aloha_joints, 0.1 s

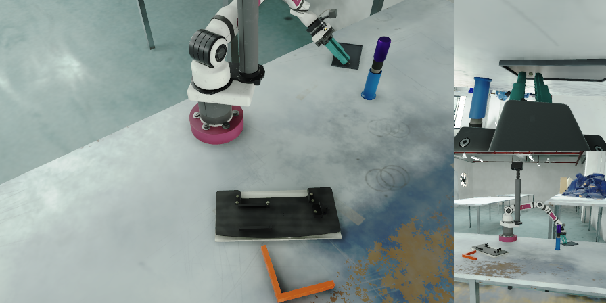R joints -156 73 65 -85 74 -69, -385 387 17, 31 74 -60, -92 38 0, 12. Camera 812 264 857, -63 -18 -76, -21 98 -6
[-2.719, 1.271, 1.139, -1.491, 1.286, -1.209, 0.16]

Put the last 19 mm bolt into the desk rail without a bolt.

[-2.719, 1.270, 1.139, -1.491, 1.286, -1.209, 0.00]
